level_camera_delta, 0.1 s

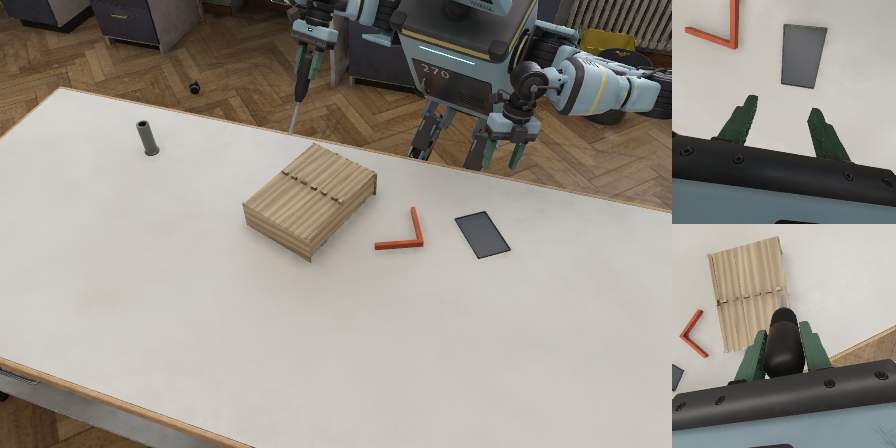R -96 766 1203, -28 87 -41, -82 1 58, 36. L 381 863 945, -14 97 -22, 98 17 11, 60. Base. Camera 1107, -1 75 66, 100 2 0

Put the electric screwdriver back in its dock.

R500499500500500500464 L500500500 B501498500
